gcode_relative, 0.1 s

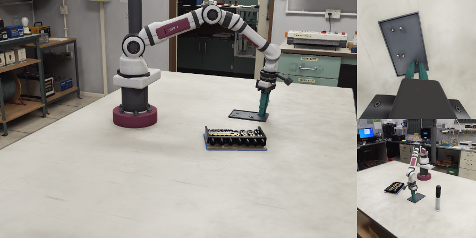R 449 235 16, -8 3 -100, 31 95 0, 11. Camera 661 -1350 532, -32 89 -33, 94 34 1

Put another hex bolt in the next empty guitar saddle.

G91 G1 X0.0 Y0.0 Z0.0 A0.0 B0.0 C0.0 S0.0
